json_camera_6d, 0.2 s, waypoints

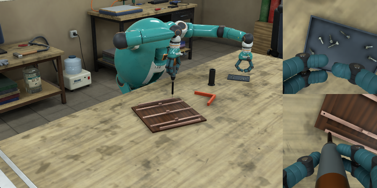R 184 -126 1812, 0 92 40, -66 30 -69, 21, tips 0 -20 145, 12 17 146, -12 19 146. L 707 -154 2189, 1 91 41, -99 -4 10, 4, tips 0 11 130, 12 -10 130, -12 -10 131. Base. Camera 813, -1 -91 -41
{"right": {"position": [0.184, -0.126, 1.812], "rotation": [0.753, 0.266, -0.602, -0.658, 0.298, -0.692], "gripper": 0.021, "thumb": [0.000, -0.020, 0.145], "index": [0.012, 0.017, 0.146], "middle": [-0.012, 0.019, 0.146]}, "left": {"position": [0.707, -0.154, 2.189], "rotation": [-0.111, 0.411, -0.905, -0.994, -0.040, 0.103], "gripper": 0.004, "thumb": [0.000, 0.011, 0.130], "index": [0.012, -0.010, 0.130], "middle": [-0.012, -0.010, 0.131]}, "base": [0.000, 0.000, 0.000]}

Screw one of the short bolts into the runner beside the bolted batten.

{"right": {"position": [0.184, -0.127, 1.812], "rotation": [0.753, 0.265, -0.602, -0.658, 0.297, -0.692], "gripper": 0.006, "thumb": [0.000, -0.004, 0.139], "index": [0.012, 0.007, 0.142], "middle": [-0.012, 0.007, 0.142]}, "left": {"position": [0.701, -0.157, 2.193], "rotation": [0.012, 0.427, -0.904, -1.000, 0.010, -0.009], "gripper": 0.004, "thumb": [0.000, 0.011, 0.130], "index": [0.012, -0.010, 0.130], "middle": [-0.012, -0.010, 0.131]}, "base": [0.000, 0.000, 0.000]}
